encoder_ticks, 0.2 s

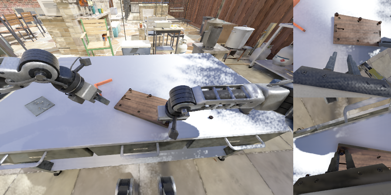R joints 76 40 -92 128 -120 88 89, 363 -108 51, 26 1 -97, -1 100 0, 19. L joints 89 64 -86 127 -97 67 30, 409 167 153, 31 -32 -90, -58 -81 9, 33. Torso joints 334. Base. Head -2 45. Camera 121 -3 449, 71 -3 -71, -4 -100 0
2911,2499,1002,3505,679,3044,3061,19,3058,2778,1071,3498,948,2815,2394,33,334,0,0,2048,2021,2559

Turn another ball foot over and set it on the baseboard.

2911,2498,1002,3505,679,3044,3061,15,3066,2775,1066,3511,926,2842,2350,33,334,0,0,2048,2021,2559
